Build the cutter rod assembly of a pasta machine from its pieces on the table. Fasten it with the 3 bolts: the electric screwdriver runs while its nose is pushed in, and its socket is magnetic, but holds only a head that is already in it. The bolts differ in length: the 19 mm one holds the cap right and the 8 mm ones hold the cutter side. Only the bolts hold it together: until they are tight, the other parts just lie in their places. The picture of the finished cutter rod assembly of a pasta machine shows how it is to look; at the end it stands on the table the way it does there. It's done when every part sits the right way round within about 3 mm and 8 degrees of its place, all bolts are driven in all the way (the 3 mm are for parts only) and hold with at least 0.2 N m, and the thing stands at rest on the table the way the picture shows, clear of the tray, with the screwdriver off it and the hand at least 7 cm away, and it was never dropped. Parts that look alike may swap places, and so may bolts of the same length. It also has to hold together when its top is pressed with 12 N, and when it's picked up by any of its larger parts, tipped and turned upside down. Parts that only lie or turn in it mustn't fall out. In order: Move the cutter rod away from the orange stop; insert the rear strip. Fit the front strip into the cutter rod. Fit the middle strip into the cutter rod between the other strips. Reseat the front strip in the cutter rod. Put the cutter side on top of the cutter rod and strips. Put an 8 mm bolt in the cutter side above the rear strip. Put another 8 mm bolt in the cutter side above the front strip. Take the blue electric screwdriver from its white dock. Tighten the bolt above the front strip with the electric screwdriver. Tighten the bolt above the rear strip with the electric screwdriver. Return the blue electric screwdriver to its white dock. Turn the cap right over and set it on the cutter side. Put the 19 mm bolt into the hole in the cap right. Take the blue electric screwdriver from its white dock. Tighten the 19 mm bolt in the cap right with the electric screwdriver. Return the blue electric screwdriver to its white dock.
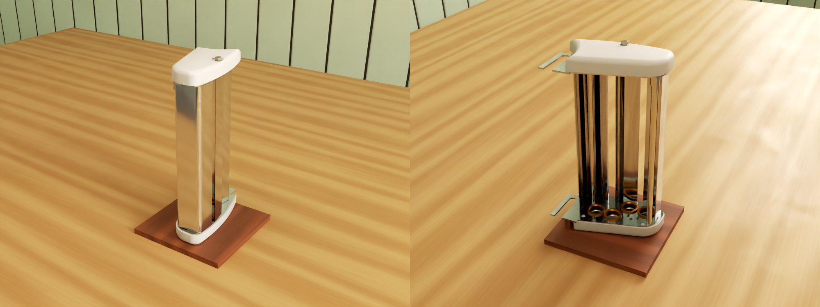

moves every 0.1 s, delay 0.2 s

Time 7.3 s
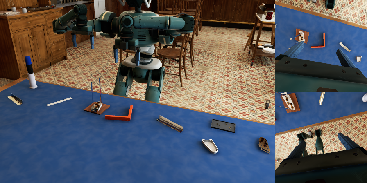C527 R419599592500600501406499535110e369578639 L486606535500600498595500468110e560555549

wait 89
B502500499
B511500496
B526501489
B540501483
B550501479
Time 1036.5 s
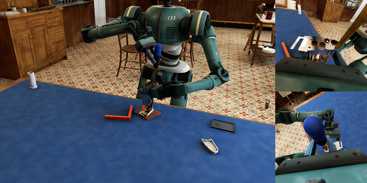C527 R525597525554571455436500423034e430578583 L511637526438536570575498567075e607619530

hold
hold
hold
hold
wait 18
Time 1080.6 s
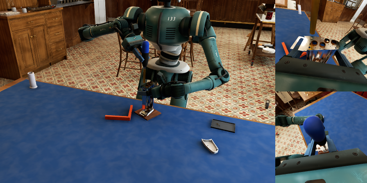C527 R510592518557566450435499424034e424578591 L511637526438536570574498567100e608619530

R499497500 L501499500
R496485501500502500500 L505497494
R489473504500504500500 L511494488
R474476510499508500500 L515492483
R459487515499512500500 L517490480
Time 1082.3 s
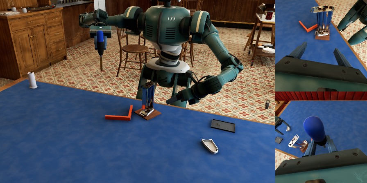C527 R448586541500565424400499500034e413567649 L547634485447571547578518560089e620599520

R448502521500526500500 L536508460478507487500
R448502522500527500500 L537507460480507486497
R449502523500527500500 L537508461482507485500
R449502524500527500500 L536510462484507485497
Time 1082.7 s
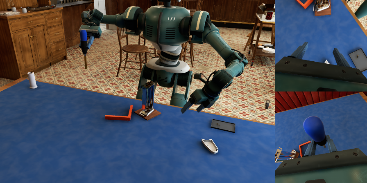C527 R425587549471565430408500538034e416565659 L563638468466591525587521545083e621592517

R449502524500527500500 L531517466487506486500
R449502524500527500500 L526525471489505487497
R449502525500527500500 L517531482491505489500
R450502525500526500500 L508532492494504491497
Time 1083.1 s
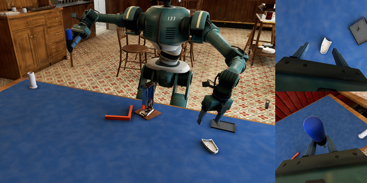C527 R400588560443565450434501575034e417564662 L580646451490599505594508532077e617589515

R450502525500526500500 L503529497496502493500
R452502525500525500500 L500521499497501496497
R452502525500524500500 L500513500
R453502525500523500500 L500504500499501500497
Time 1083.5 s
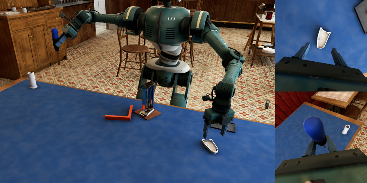C527 R380589569430565471463501593034e416565660 L582657448500600499596500528071e615593515

R453502525500523500500 L500500500500500500500
R454502524500522501500
R453502524501521501500 L500500500500500500500
R454502524500519500500e495503481
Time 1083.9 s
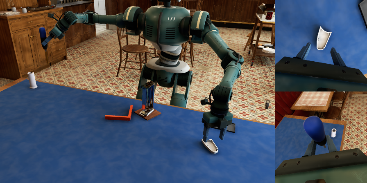C527 R359591580425566497498501600034e414567654 L582659448501600498596500528068e615593515

R454502523500517500500 Le500502500
R455504523500516500500e495503478 L500500500500500500503
R459513520500514500500
R463521518500513501500 L500499500500500500497
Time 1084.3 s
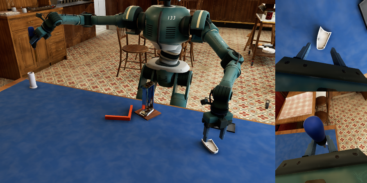C527 R339593590427566519526501597034e412570646 L582659449501600498596500527068e614593515

R477533511501508501500
R490538504
R498539499500500500500 L500500500
R500538499
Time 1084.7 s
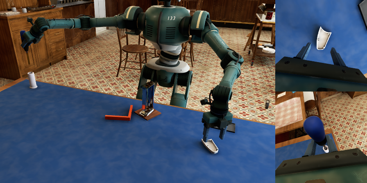C527 R325604597431566531541501591034e412573639 L582659448501600498596499527068e614593515

R501536499500500500500
R501534499
R501532499e500507495 L500500500500500500503
R501532499
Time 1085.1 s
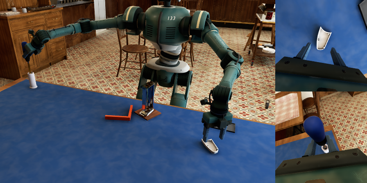C527 R325620597431566531541501591034e412578637 L582659448501600498596499527068e614593515

R501529499
R501525500 L501499500500500500497
R501519501
R501513500
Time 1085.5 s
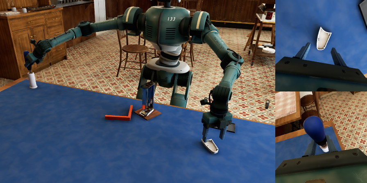C527 R325634597431566531541501591034e412582634 L582659448501600498596499527071e614594515

R501506500
hold
hold
hold
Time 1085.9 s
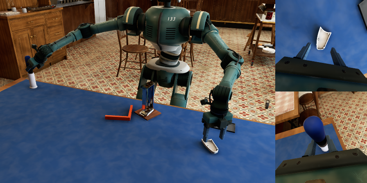C527 R325639597431566530541501591034e413583634 L582659449501600498596499527068e615594515

L500500500500500500503
hold
hold
L500500500500500500497
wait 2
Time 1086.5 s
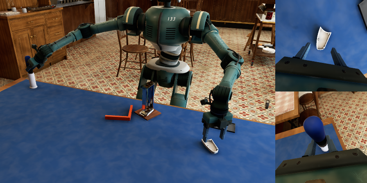C527 R325639597431566530541501591034e413583634 L582659449501600498596499527071e615594515

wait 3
L500500500500500500503
hold
hold
L499500500500500500497
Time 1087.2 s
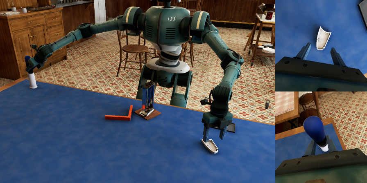C527 R325639597431566530541501591034e413583634 L582659448501600498596499527071e615594515

hold
hold
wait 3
L500500500500500500503
hold
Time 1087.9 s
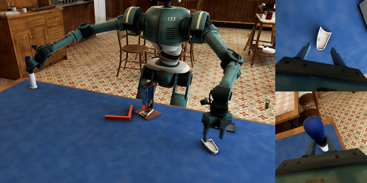C527 R325639597431566530541501591034e413583634 L582659448501600498596499527068e614594515

L500500500500500500497
hold
hold
hold
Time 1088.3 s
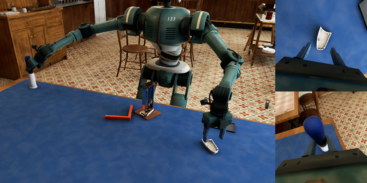C527 R325639597431566530541501591034e413583634 L582659448501600498596499527067e614594515

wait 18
R499500501500500500522
hold
R500501500
hold
hold
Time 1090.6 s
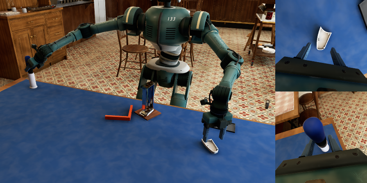C527 R325639597431566530541501591056e413583634 L582659448501600498596499527067e614594515

R504499498
R510497495
R516494492
R519493491
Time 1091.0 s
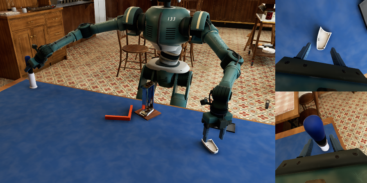C527 R327638596431566530541501591056e413583635 L582659448501600498596499527067e614594515

R521494490
R522494490
R522491490
R522487489500500499500
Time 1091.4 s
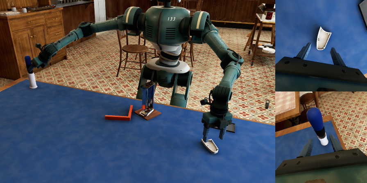C527 R337635591431566530541501591056e413581638 L582659448501600498596499527067e614594515

R522486490
R520487491
R516490492
R512492494500500501500
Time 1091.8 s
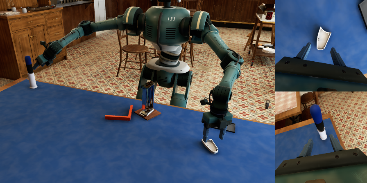C527 R345630587431566530541501591056e412579640 L582659448501600498596499527067e614594515

R507495496
hold
hold
R500500500
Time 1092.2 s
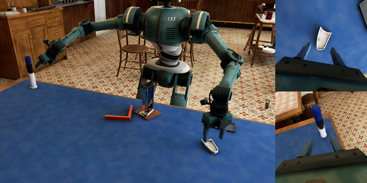C527 R349627586431566530541501591056e412579640 L582659448501600498596499527067e614594515

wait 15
L500500500500500500493
L501508501500499501500
L501521502500498501500
L501528502
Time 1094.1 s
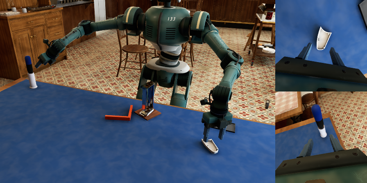C527 R349627586431566530541501591056e412579640 L582660449501600498596500528060e614594515

L501527501500499500500
L501517500
L500508500
hold
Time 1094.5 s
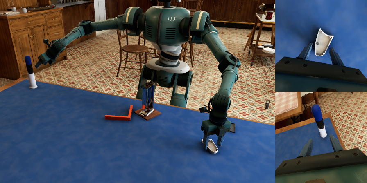C527 R349627585431566530541501591056e412579640 L583670449500600499595500530060e612598516

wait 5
L500501500
hold
L500502500
hold
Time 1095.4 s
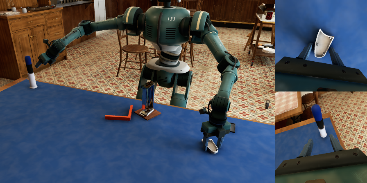C527 R349627586431566530541501591056e412579640 L583671449500600498595500530060e611598516

L500502500
hold
L500502500
L500502500500500500460
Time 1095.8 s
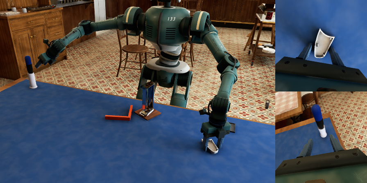C527 R349627586431566530541501591056e412579640 L583672449500600498595500530060e611598516

L500502500500500500460
L500501500500500500460
L498501500500500500460
L499501500500500500460
L499501500500500501490
